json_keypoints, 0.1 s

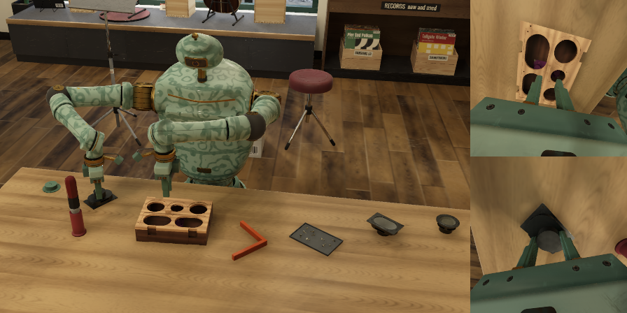R 467 -319 37, 0 -1 -100, 90 43 -1, 42. L 575 -27 149, 0 0 -100, -100 -8 0, 26. Base. Camera 1924 413 1089, -85 -14 -50, -17 99 1
{"right": {"points": [467.0, -317.3, 156.9, 438.7, -332.3, 37.1, 495.0, -305.5, 36.7]}, "left": {"points": [575.1, -28.0, 269.0, 551.6, -29.4, 149.1, 597.5, -25.6, 148.9]}, "base": [0.0, 0.0, 0.000]}

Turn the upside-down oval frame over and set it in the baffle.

{"right": {"points": [467.0, -318.0, 159.7, 443.1, -330.8, 40.0, 490.1, -308.5, 39.5]}, "left": {"points": [575.0, -28.4, 269.6, 551.5, -29.8, 149.7, 597.5, -25.8, 149.6]}}
